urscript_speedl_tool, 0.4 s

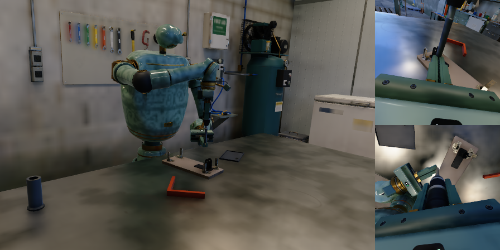R 95 220 1232, 0 100 0, -5 0 -100, 33. L 94 354 1243, 11 16 -98, -99 0 -11, 2. Base. Camera 447, 1 21 98, 100 -4 0

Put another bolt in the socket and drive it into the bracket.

speedl(in_tool([0.000, 0.000, 0.000, 0.00, 0.00, 0.00]), a=5) # right
rq_move(255) # right
speedl(in_tool([0.000, -0.001, -0.002, 0.00, 0.01, 0.00]), a=5) # left
rq_move(227) # left
set_base([0.000, 0.000, 0.000])
